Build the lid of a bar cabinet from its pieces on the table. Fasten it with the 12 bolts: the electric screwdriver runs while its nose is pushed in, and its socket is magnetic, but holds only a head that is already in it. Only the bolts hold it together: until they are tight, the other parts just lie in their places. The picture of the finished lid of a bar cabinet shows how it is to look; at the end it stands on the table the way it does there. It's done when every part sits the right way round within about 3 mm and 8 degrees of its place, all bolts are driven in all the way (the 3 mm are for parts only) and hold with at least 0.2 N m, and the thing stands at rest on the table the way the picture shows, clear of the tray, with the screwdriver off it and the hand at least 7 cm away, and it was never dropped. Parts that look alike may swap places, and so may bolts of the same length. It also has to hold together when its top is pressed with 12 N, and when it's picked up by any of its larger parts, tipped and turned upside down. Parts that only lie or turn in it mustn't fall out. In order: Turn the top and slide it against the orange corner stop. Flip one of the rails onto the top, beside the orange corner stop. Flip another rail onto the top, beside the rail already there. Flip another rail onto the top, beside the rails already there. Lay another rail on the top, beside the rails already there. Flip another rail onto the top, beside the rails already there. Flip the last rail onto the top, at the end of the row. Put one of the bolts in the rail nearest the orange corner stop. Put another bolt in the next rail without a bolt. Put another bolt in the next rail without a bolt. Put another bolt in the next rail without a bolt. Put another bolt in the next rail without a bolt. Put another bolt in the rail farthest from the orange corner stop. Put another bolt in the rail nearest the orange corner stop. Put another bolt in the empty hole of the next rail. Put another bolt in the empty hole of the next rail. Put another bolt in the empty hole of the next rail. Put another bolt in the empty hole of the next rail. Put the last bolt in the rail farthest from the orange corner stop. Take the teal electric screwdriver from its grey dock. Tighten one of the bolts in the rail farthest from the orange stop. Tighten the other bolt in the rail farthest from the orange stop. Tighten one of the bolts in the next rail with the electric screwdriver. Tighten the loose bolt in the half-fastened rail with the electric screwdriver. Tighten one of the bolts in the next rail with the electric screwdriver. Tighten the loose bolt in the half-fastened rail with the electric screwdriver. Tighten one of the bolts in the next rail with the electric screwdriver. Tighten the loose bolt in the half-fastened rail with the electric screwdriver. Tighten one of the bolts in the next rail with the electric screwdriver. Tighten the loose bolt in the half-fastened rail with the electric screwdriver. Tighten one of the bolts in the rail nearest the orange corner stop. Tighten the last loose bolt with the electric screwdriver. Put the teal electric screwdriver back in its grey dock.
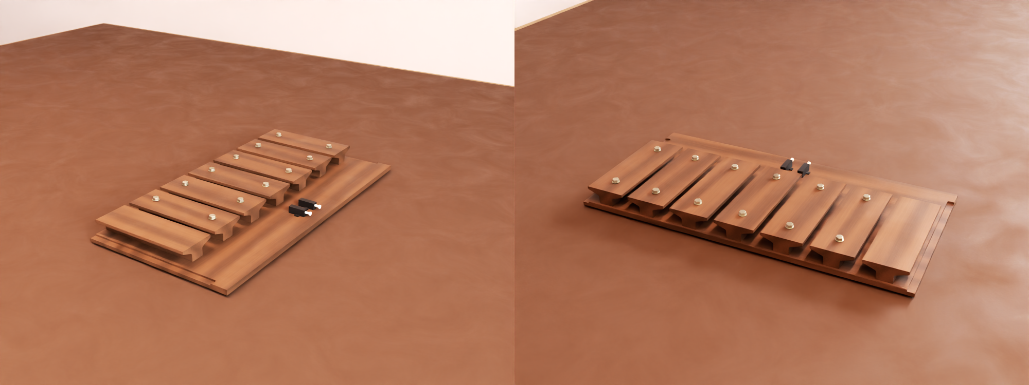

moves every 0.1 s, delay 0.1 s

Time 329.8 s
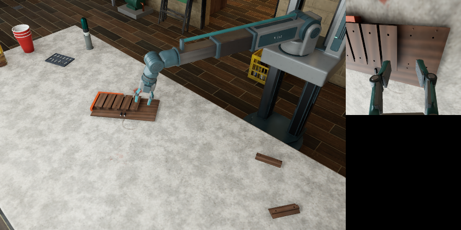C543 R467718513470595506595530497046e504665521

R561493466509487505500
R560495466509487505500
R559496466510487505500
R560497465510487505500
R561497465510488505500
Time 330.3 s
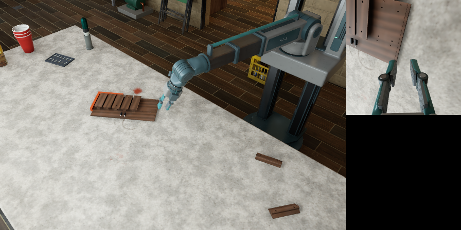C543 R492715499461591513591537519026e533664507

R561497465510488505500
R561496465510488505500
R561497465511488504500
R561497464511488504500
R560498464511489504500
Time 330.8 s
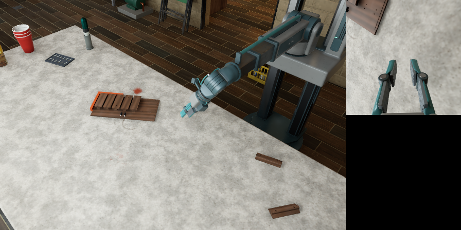C543 R520714482451585519582538543026e566666489

R560499463511489504500
R559501463512489504500
R558502463512489503500
R557502463513489503500
R557501463513489503500
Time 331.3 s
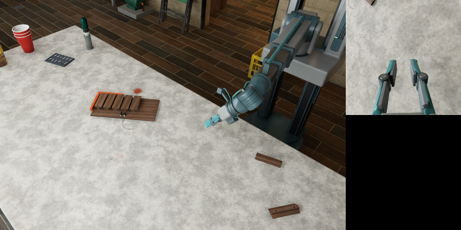C543 R543714468443579524572534560026e587668477

R558500464513489503500
R560500465513490503500
R560500465513490503500
R560501464513491503500
R560502463513491502500
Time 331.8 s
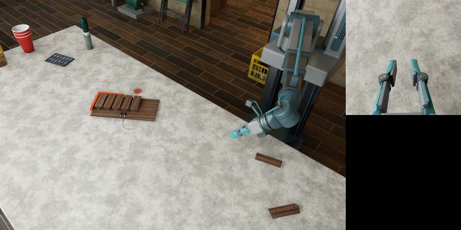C543 R568714452435570529560524576026e611672461

R560503463514491502500
R560504463514491502500
R559505464514491502500
R557507466513492502500
R552510469513493502500
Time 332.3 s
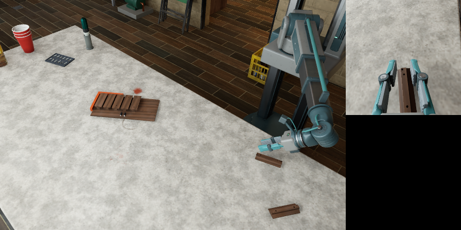C543 R593715437429562533549510587026e635678444

R537514477509495501500
R521517487
R508514495502499500500
hold
hold
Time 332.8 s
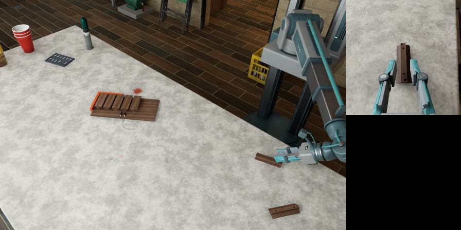C543 R605721429426557535544501590026e649685434

hold
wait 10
R500503500
R499508500
R499512500
R500514500
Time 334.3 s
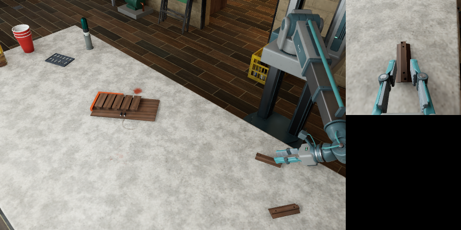C543 R605723429426557535544501590026e650686434

R500511500
hold
R500502500
R500500500500500500474
hold
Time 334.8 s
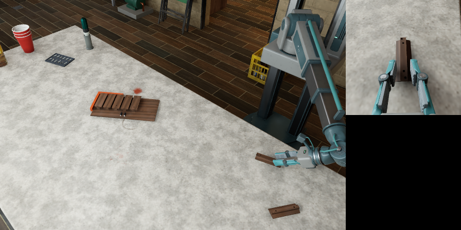C543 R605726429426557535544501590026e649690434

hold
hold
hold
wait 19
R500497500
R500491500
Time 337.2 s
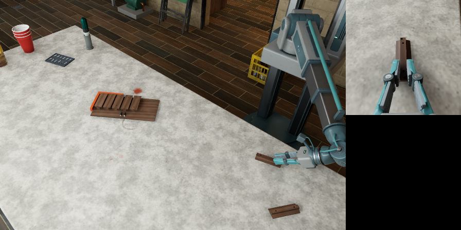C543 R605726429426557535544501590013e649690434

R495482504498501498500
R486471510495501494500
R474466517492501490500
R464467523488501486500
R458474527486502484500
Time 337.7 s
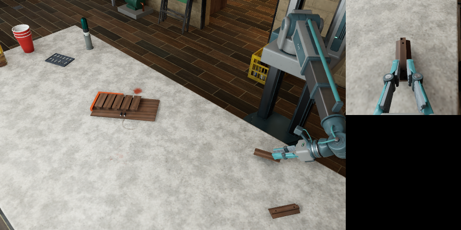C543 R601718432429562533545503589013e645680437

R455480530485502483500
R454484530485502483500
R453487530485502483500
R453489530486502482500
R452491531486502482500
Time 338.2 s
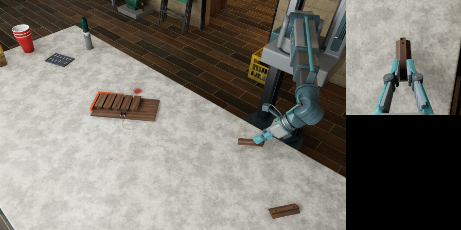C543 R583709444448583520549510587013e620662456

R453491532486503482500
R453493532486503482500
R453493530486503482500
R453495529487503481500
R453495529487503481500
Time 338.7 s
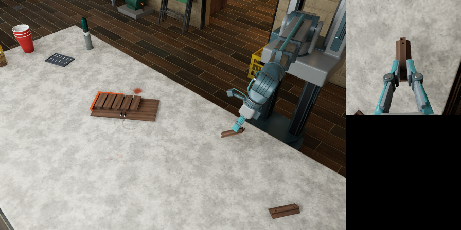C543 R563705457473596502555513582013e592653477

R453496529487503481500
R453497530487503481500
R454498529488503481500
R454499529488503481500
R454498528488503480500
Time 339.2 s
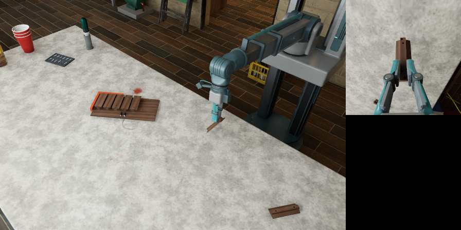C543 R543704469501599484562512577013e561651495

R454499528488503480500
R453500528489503480500
R454504529489503480500
R456507528490503481500
R463511524491502484500
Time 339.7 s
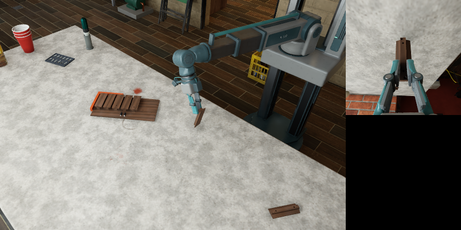C543 R524704481527590467568506573013e530655512

R476515516495501490500
R489515508
R497510502
hold
hold
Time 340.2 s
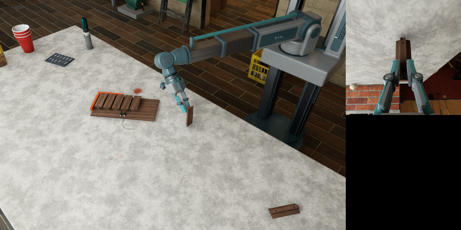C543 R514709488539583460570501571013e514663521

hold
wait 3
R500500500499500499500
hold
hold
hold
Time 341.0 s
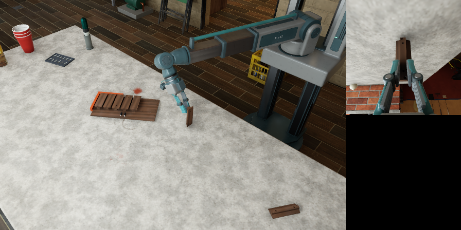C543 R514710488540582459570501571013e514663521

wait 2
R500501501
R500503501500501500500
R500504501
R500504500
R500503500
R500502500
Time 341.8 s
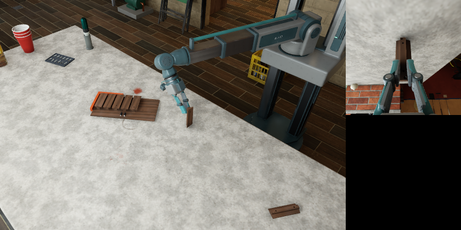C543 R514711488540582459571501571013e514664522

R500502500
R500502500
hold
R500502500
hold
hold
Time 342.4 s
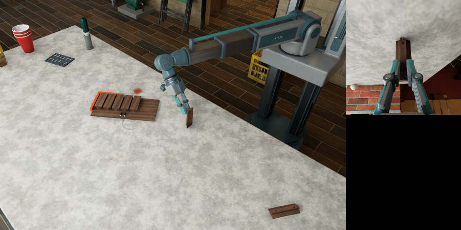C543 R514712488540582459571501570013e514665522

R500500500
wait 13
R500500500500500500539
hold
hold
hold
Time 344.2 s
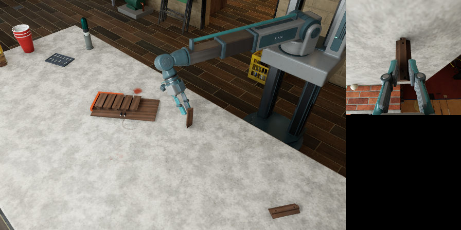C543 R514712488540582459571501570027e514665522

hold
hold
hold
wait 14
R500500500501500501500
R501499499504500504500
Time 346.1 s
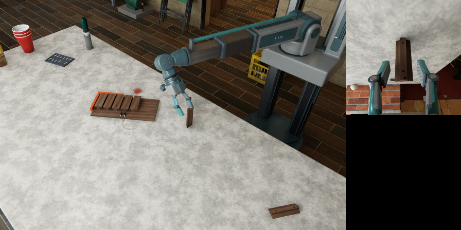C543 R514712488540582459571501570052e514665522

R501499498508500508500
R502498497512500512500
R503499498515500515500
R504498497516500517500
R504498498517500517500
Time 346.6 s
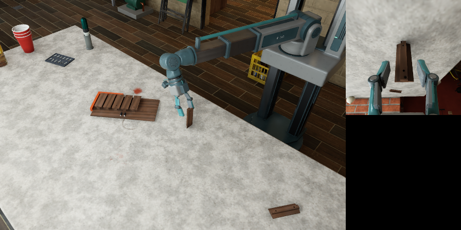C543 R514711487527592471571501571052e520661516

R503497497516500517500
R503498497517500517500
R503499497517500517500
R504499496517500517500
R503500496516500518500
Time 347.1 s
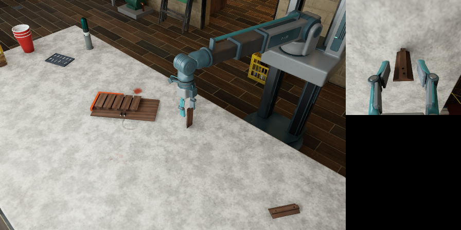C543 R516710486503600495570501571052e534655504

R503500496516500518500
R503501497517500518500
R504501497517500517500
R504502496517500517500
R504502496516500517500
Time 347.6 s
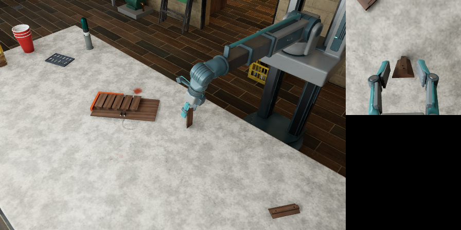C543 R517710485478596519570502571052e547657491

R503502497517500517500
R503502497517500517500
R503502497517500517500
R503503497516500517500
R503503498516500517500
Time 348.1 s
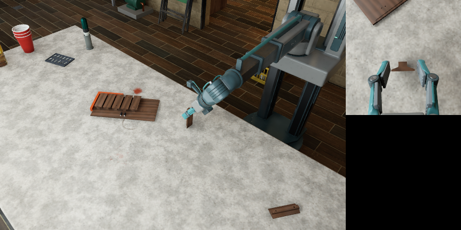C543 R519711483454578543570501572052e562667478

R503504498517500517500
R503504498517500518500
R502504497517500518500
R502504497516500517500
R502504497516500517500
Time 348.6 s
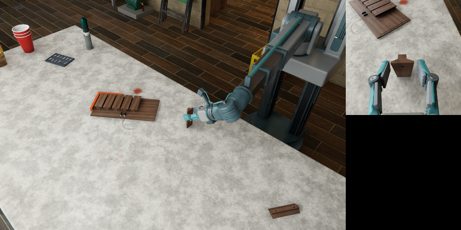C543 R520713482439555557569501572052e569678470

R502504497517500517500
R502504498517500517500
R502505498516501517500
R502505498514500515500
R502504498511500512500
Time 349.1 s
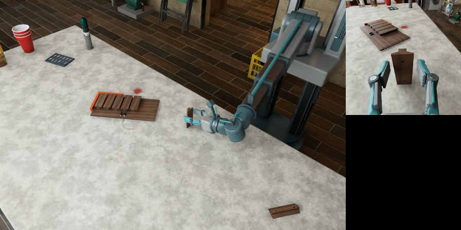C543 R521715481430523567569501572052e575695464

R501503499508500508500
hold
hold
hold
hold
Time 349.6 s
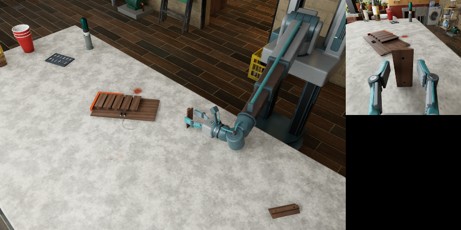C543 R521716481428511568569501572052e576704462

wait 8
R500500500500500500473
hold
hold
hold
hold
hold
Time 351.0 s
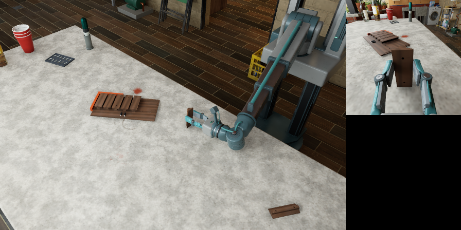C543 R521716481428511568569501572036e576703462

hold
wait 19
R499497500
R499491501499500500500
R494486504495500499500
R488485509489500498500
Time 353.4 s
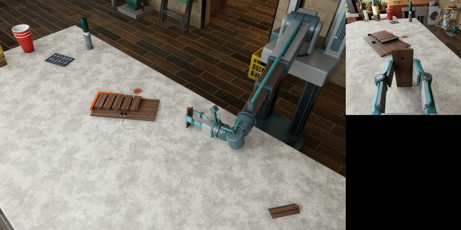C543 R521714481428511568569501572036e576703462

R481488514484500498500
R477492518480501498500
R475495519478501497500
R474497520477502496500
R475499519477502496500
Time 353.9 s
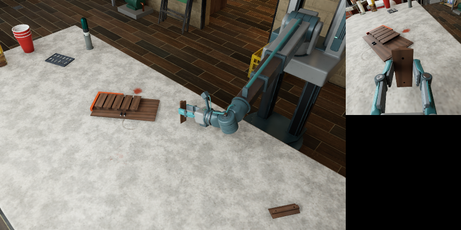C543 R513710487429531564570517569036e569690469

R475499519477503496500
R475500520477503496500
R474500520477504496500
R474501520478504496500
R474501519478505495500
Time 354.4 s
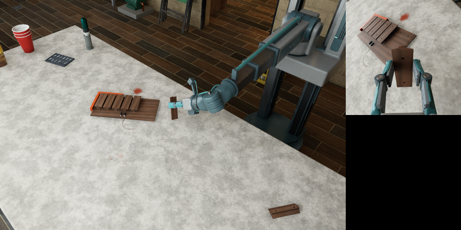C543 R502710496435554553575534557036e558678482

R475502519479506494500
R475502519479506494500
R475502519479507494500
R475503519479507494500
R475503519479507493500
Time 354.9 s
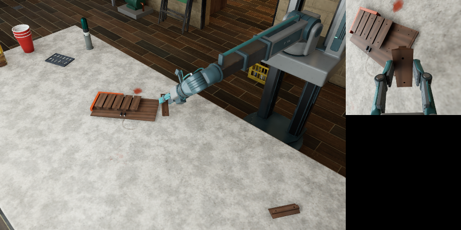C543 R491711504444574538582543538036e544669496

R475504519479508493500
R475505519479508492500
R475504519480509492500
R475505519480508492500
R475505520481509491500
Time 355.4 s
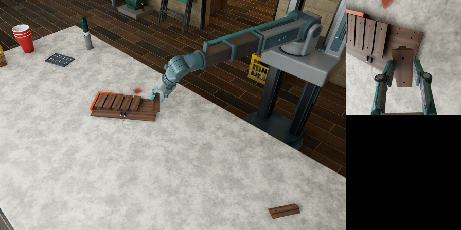C543 R481712512457588520590541514036e529663512

R475507520481509490500
R475508519481509490500
R476511518482509490500
R478515516484509490500
R483518513488507492500
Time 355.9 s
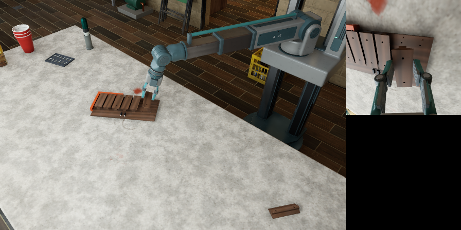C543 R470716521471596499595529492036e512662529

R490520508493504495500
R497517503
hold
hold
R500501500
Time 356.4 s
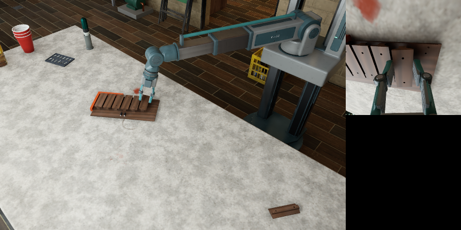C543 R467723523476597492596522485036e504667536

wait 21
R500501500
R500502500
R500503500
hold
R500502500
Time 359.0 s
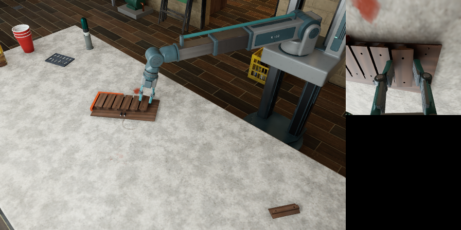C543 R467723523476597492596523485036e504668536

hold
R500502500
R500502500
R500502500
hold
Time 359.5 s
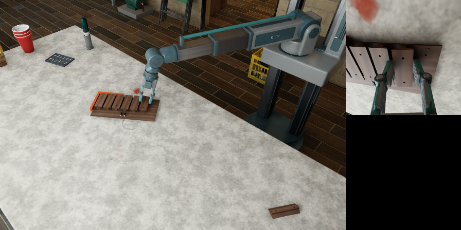C543 R467724523476597492596522485036e504669536

R500502500
hold
R500500500
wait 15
R500500500500500500514
R500500500500500500512
hold
hold
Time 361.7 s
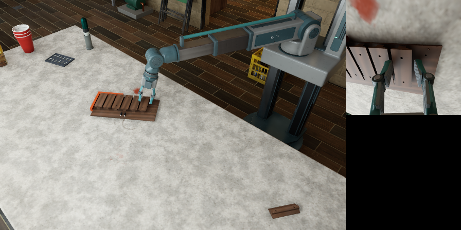C543 R467724523476597492596523485049e504669536

hold
hold
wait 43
R500496499
R502490498500499500478
R510485490501496502500
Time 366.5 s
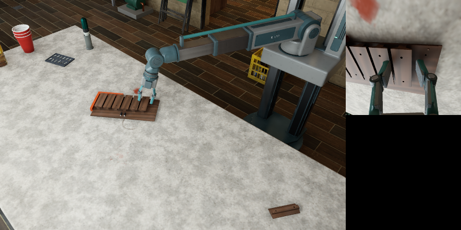C543 R467724523476597492596522486048e504669536

R522484478502492504500
R534486465503487506500
R542489456503484508500
R546492451504483509500
R548493449504482509500
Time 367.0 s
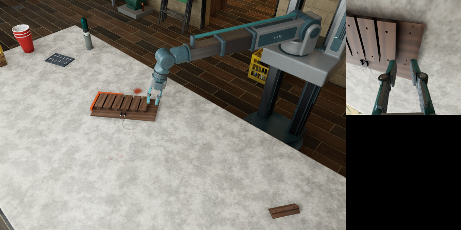C543 R478718511471595491596530501026e515664528

R549494449505482509500
R549494449505482509500
R549495450506482509500
R549496450506483509500
R550498450506483509500
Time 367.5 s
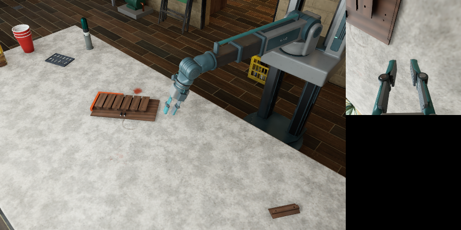C543 R499715490460591490587541528026e540664511

R550498449507483509500
R550499449507483509500
R549498449507483509500
R548498449507483509500
R548497450508483510500
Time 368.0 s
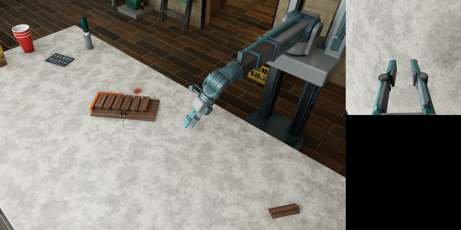C543 R519714468451586488571547552026e563665494

R547498450509483510500
R547498450509484510500
R547499450509484509500
R548500450509485509500
R549501451510485509500
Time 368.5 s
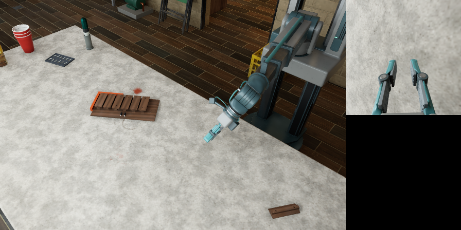C543 R539713447442581486549548573026e584667477

R550501451510485510500
R551501451511485510500
R552501451511485510500
R552502450511486510500
R551501449511486510500
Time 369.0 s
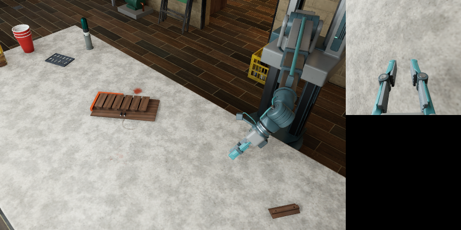C543 R563714424433573485523539589026e610671455

R551501448512486510500
R550501448512486510500
R550501449512487510500
R549501450512487510500
R549502451513488510500
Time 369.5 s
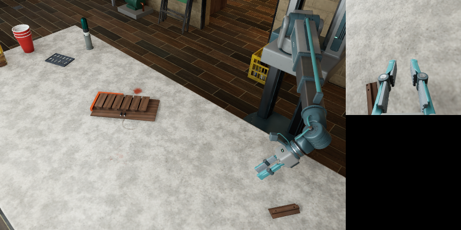C543 R582714404427566484502526597026e627675439

R549503452514488510500
R548506452513489509500
R546509453513489509500
R537514462510491507500
R523517476
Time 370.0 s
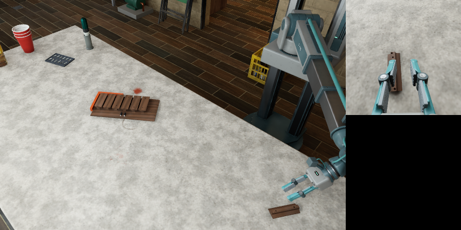C543 R602717383421559483483505598026e647680420

R510516489503497502500
hold
hold
hold
hold
